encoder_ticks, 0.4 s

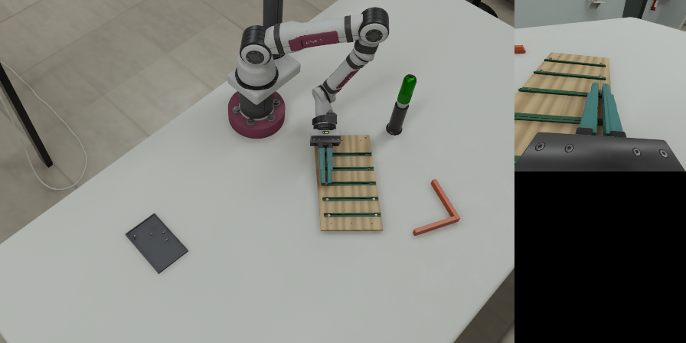R joints -39 66 140 -131 88 1, 309 -39 34, 66 -66 -36, -70 -71 1, 6. Camera 769 -769 1345, -39 39 -83, 71 71 0
1605,2797,3639,558,3054,2056,6

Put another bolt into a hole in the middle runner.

1605,2804,3635,557,3054,2058,0
